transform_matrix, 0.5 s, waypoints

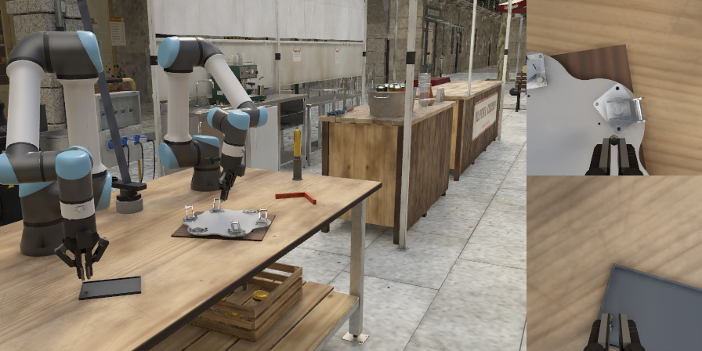R 417 -581 61, -8 7 -99, 51 86 2, 8. L 373 99 88, -22 -5 -97, -19 98 0, 6. Camera 1423 -1412 576, -49 84 -23, 86 50 -2
right matrix: -0.860 0.505 -0.076 0.417 0.501 0.863 0.072 -0.581 0.102 0.024 -0.995 0.061; gripper: 0.008
left matrix: -0.957 -0.185 -0.222 0.373 -0.179 0.983 -0.046 0.099 0.226 -0.004 -0.974 0.088; gripper: 0.006

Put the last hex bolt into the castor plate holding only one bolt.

right matrix: -0.847 0.526 -0.075 0.417 0.524 0.851 0.047 -0.585 0.089 0.001 -0.996 0.055; gripper: 0.009
left matrix: -0.959 -0.170 -0.227 0.372 -0.165 0.986 -0.039 0.103 0.230 0.000 -0.973 0.065; gripper: 0.000
